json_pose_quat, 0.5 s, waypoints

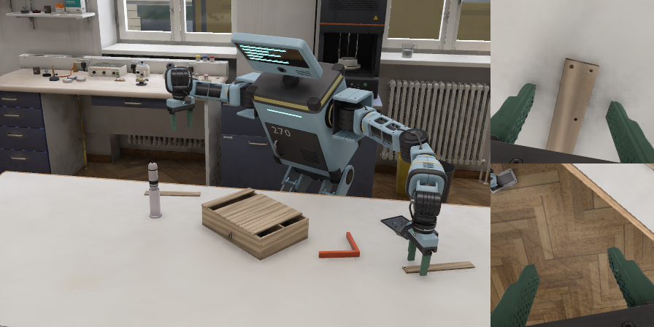R 396 -369 992, 0 0 -100, 98 -18 0, 70. L 462 709 782, 0 -1 -100, -68 -73 1, 72. Base. Camera 1858 1143 1643, -73 -58 -37, -63 78 1
{"right": {"position": [0.396, -0.369, 0.992], "rotation": [0.000, -0.767, -0.642, 0.001], "gripper": 0.070}, "left": {"position": [0.462, 0.709, 0.782], "rotation": [0.004, 0.931, -0.364, 0.002], "gripper": 0.072}, "base": [0.000, 0.000, 0.000]}

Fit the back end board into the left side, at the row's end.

{"left": {"position": [0.463, 0.708, 0.779], "rotation": [0.005, 0.931, -0.365, 0.002], "gripper": 0.050}}
